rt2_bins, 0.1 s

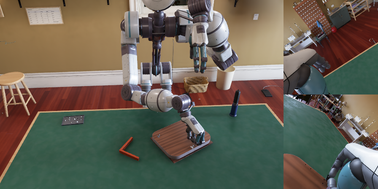R 801 153 825, 14 -5 -99, 83 55 9, 0, tips 24 44 133, 27 69 136, 9 55 79. L 810 109 1339, 0 0 -100, -100 0 0, 119, tips 21 14 152, 30 -130 154, 6 -130 154. Base. Camera 1793 -144 1795, -85 0 -53, 2 100 -3

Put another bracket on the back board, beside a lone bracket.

0 128 128 125 128 128 128 254 128 128 128 128 128 128 128 128 128 128 128 128 128 128 128 0 128 128 128 128 128 128 128 128 128 128 128 128
